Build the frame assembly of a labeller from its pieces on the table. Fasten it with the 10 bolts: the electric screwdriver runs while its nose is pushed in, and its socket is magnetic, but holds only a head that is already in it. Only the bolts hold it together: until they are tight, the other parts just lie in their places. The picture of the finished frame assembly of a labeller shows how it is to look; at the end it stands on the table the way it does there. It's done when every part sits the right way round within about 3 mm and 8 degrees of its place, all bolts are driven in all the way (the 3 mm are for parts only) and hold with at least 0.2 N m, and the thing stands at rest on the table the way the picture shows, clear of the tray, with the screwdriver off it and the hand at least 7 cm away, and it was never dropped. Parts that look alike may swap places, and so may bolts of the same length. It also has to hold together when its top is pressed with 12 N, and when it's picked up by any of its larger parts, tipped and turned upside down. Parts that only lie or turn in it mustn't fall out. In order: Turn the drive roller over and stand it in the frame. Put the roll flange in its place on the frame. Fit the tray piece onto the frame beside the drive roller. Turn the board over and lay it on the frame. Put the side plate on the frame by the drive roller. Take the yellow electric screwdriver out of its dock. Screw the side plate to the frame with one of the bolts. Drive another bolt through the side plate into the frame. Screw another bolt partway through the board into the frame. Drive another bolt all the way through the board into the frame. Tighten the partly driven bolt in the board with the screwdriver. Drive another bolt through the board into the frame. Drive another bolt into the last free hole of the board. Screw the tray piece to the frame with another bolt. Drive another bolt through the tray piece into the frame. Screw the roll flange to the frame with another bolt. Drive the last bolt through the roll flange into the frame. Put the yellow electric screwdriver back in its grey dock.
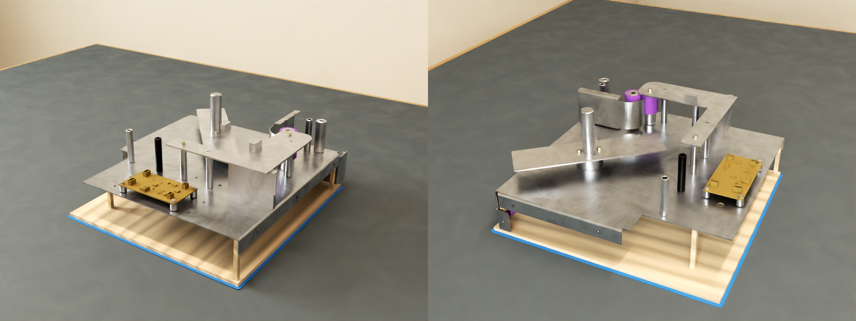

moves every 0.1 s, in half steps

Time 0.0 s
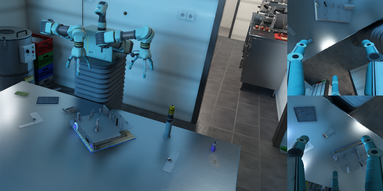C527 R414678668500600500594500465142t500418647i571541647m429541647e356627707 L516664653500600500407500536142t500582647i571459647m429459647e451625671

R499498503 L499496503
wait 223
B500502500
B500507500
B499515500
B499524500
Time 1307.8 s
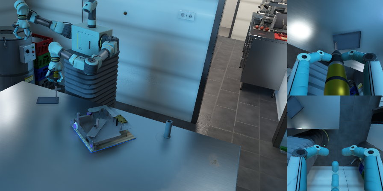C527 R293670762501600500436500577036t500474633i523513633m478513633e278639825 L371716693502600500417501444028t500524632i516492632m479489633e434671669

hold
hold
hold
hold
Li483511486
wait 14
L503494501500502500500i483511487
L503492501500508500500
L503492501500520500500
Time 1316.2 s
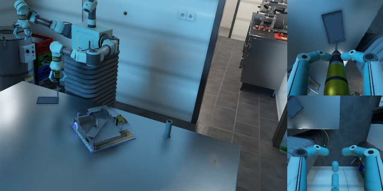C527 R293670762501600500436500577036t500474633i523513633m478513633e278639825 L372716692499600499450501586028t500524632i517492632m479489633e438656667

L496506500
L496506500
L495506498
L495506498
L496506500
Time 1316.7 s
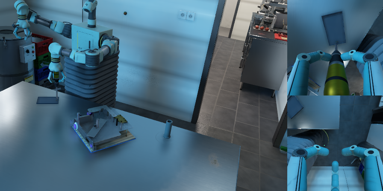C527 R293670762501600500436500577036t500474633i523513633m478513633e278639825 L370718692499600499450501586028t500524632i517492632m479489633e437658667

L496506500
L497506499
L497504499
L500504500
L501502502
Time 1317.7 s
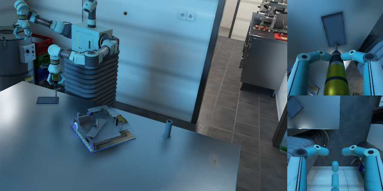C527 R293670762501600500436500577036t500474633i523513633m478513633e278639825 L369721691499600499450501586028t500524632i517492632m479489633e436660667

L503496501500500500500t500481486
Li485510489
hold
hold
hold
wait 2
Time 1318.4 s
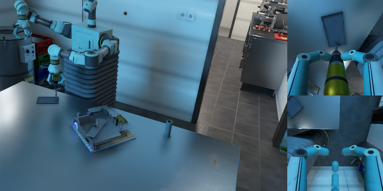C527 R293670762501600500436500577036t500474633i523513633m478513633e278639825 L369721691499600499450501586028t500524632i517492632m479489633e436660667

hold
hold
hold
hold
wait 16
L504498503500494500500m523518478
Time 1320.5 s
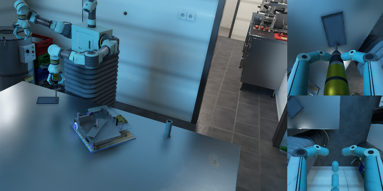C527 R293670762501600500436500577036t500474633i523513633m478513633e278639825 L369721691499600499450501586028t500524632i517492632m479489633e436660667

L506498503500468500500
L506498503500440500500
L508498503500418500500
L509498504500410500500
L507498505500408500500
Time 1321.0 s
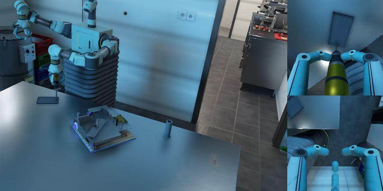C527 R293670762501600500436500577036t500474633i523513633m478513633e278639825 L370721692500600499420501559028t500524632i517492632m479489633e436662667

L507498505500408500500
L505498506500408500500e497536504
L505498509500408500500
L503498510500408500500
L503498510500408500500
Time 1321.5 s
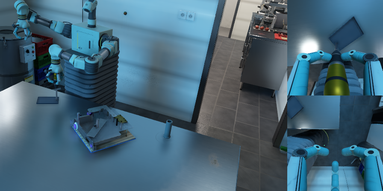C527 R293670762501600500436500577036t500474633i523513633m478513633e278639825 L371721693501600499400501496028t500524632i517492632m479489633e435669668

L503498510500408500500
L500498509500414500500
L493498508500440500500
L485498506
L471498504
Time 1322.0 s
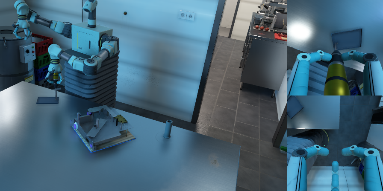C527 R293670762501600500436500577036t500474633i523513633m478513633e278639825 L370721695501600500416501446028t500524632i517492632m479489633e433673669

L462498504
L454498504
L453498504
L453498504
L453498504e455506521
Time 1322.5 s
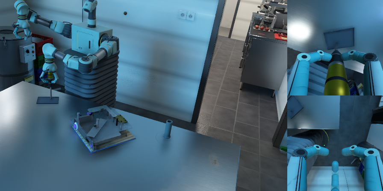C527 R293670762501600500436500577036t500474633i523513633m478513633e278639825 L359721696502600500416502446028t500524632i517492632m479489633e425672672

L451498505
L451498505
L453498504
L454498506
L454498506
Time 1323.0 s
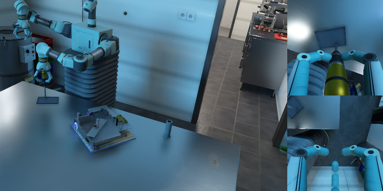C527 R293670762501600500436500577036t500474633i523513633m478513633e278638825 L348721696502600500416502446028t500524632i517492632m479489633e415672677

L455498505
L462498504
L471498501499506503500
L485498501499526503500
L494498501499550503500
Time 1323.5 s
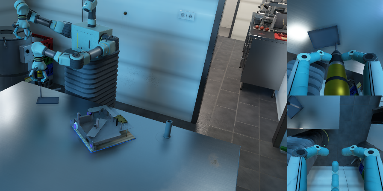C527 R293670762501600500436500577036t500474633i523513633m478513633e278638825 L341721697502600500414501450028t500524632i517492632m479489633e409670681

L500498500501566502500
L502498499500572500500
L502498499500574500500
L500498500500572500500
L496498502501564502500e495492503
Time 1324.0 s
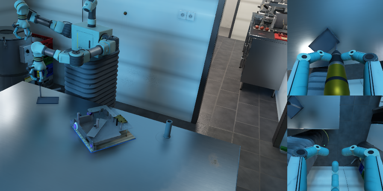C527 R293670762501600500436500577036t500474633i523513633m478513633e278638825 L341721697501600499400501498028t500524632i517492632m479489633e409666680

L493498504500552500500
L489496506501542502500
L490496507500532500500t500480485
L490496507501520502500
L493498508501510502500i485509490
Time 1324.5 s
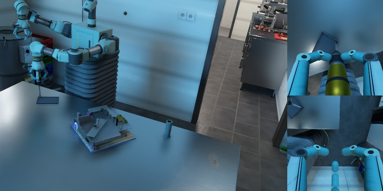C527 R293670762501600500436500577036t500474633i523513633m478513633e278638825 L338721697501600498404502529028t500524632i517492632m479489633e407664681

hold
L500496504t500480484
L501494502
L503490501
L508484498501504502500
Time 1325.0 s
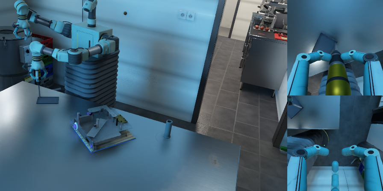C527 R293670762501600500436500577036t500474633i523513633m478513633e278638825 L338721698501600499405501530028t500524632i517492632m479489633e406663682

L520476494502508504500t500481485i486510490
L541474488503516514500
L562480485504518529500
L586496482507516548500
L597512483508508563500e689610439
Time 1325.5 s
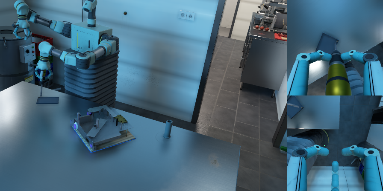C527 R293670762501600500436500577036t500474633i523513633m478513633e278638825 L348718695482598502410483539028t500524632i517492632m479490633e421666673

L604528484511504573500
L602538487512500575500
L597548487513500577500
L590556491512500575500
L581566491512500575500
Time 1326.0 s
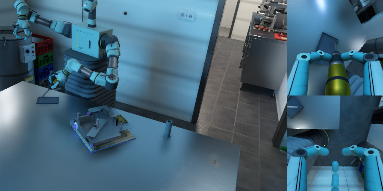C527 R293670762501600500436500577036t500474633i523513633m478513633e278638825 L366727692434574510433435536028t500524632i517492632m479490633e468697673

L571566492509500570500
L554556492507498557500
L537540494503498541500
L518520495
L506508499501500511500
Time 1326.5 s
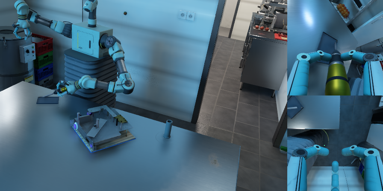C527 R294670762501600500436500577036t500474633i523513633m478513633e278638825 L374737691413548512458415533028t500524632i517492632m479489633e495711690

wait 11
Li486511490
hold
hold
hold
hold
hold
hold
hold
hold
hold
hold
Lm523517478
hold
hold
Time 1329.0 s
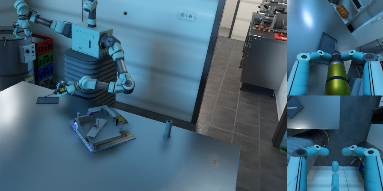C527 R293670762501600500436500577036t500474633i523513633m478513633e278638825 L374737691413547513459415532028t500524632i517492632m479489633e496711691

hold
hold
hold
hold
hold
hold
hold
Lm524517478
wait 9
L502498504
L498502505
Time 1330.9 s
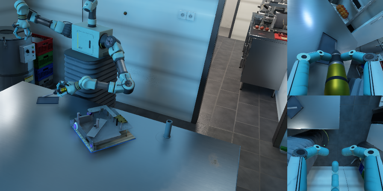C527 R293670762501600500436500577036t500474633i523513633m478513633e278638825 L374737691413547513459415532028t500524632i517492632m480489633e496711691

L496506505501502502500
L494508505
L494508505
L492506506500502500500
L492504506
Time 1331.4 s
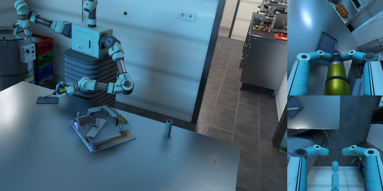C527 R293670762501600500436500577036t500474633i523513633m478513633e278638825 L373739692412546514460414532028t500524632i517492632m480489633e494713691

L492502506
L492500506
L495498507
L497498506
L498496505
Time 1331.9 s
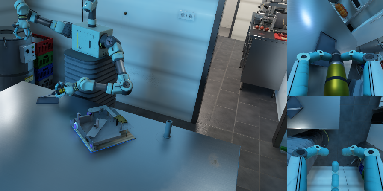C527 R293670762501600500436500577036t500474633i523513633m478513633e278638825 L371740693412546514460414533028t500524632i518492633m480489633e493714691

hold
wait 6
Li484510489
hold
L499496503
hold
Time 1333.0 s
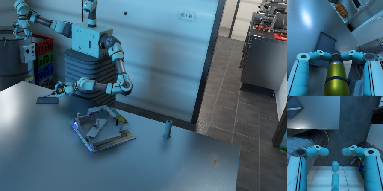C527 R293670762501600500436500577036t500474633i523513633m478513633e278638825 L371740693412546514460414533028t500524632i518492632m480489633e492714692

L496496502
L496498502
L496498500
L496498500
L496496500t500481486
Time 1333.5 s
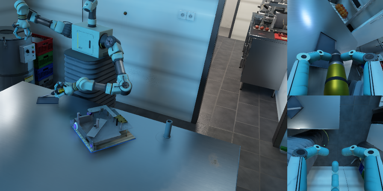C527 R293670762501600500436500577036t500474633i523513633m478513633e278638825 L370740693412546514460414533028t500523632i518492632m480489633e491715691

L496496502
L496496502
L496496502
L496496500
Lm523518478
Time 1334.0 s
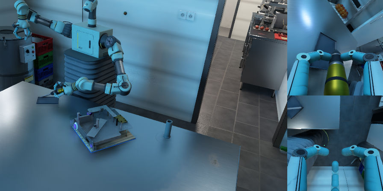C527 R293670762501600500436500577036t500474633i523513633m478513633e278638825 L369740693412546514460414533028t500523632i518492632m480489633e490715691

L502496504m522518478
hold
hold
hold
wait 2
L501498502
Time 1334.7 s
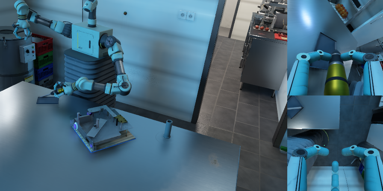C527 R293670762501600500436500577036t500474633i523513633m478513633e278638825 L369740693413546514460415533028t500523632i518492632m480489633e490715691

hold
hold
Lt500482487
L499496503
L497496504496502500500
L497496504483510502500
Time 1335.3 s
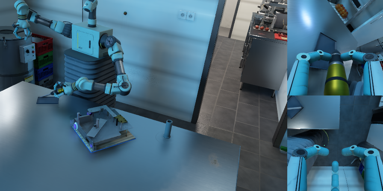C527 R293670762501600500436500577036t500474633i523513633m478513633e278638825 L369740693412546513460415534028t500524632i518492632m480489633e490715691

L497496504471518504500
L499496503463522506500i484510489
L499496503460524505500
L499496503458524506500
L497496504458524506500
